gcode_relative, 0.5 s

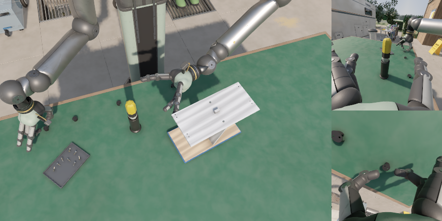R 334 -542 788, 2 -2 -100, 70 -71 3, 30, tips 0 -25 129, 23 103 129, 0 23 131, -23 103 129. L 417 -102 933, 25 -97 -1, -97 -25 1, 126, tips 0 76 145, 23 -108 124, 0 -74 146, -23 -102 129. Base. Camera 863 -233 1634, -46 18 -87, 33 94 2

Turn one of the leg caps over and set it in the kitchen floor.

T1 G91 G1 X-0.3 Y0.2 Z-2.1 A-0.4 B-0.3 C4.4 S29.4
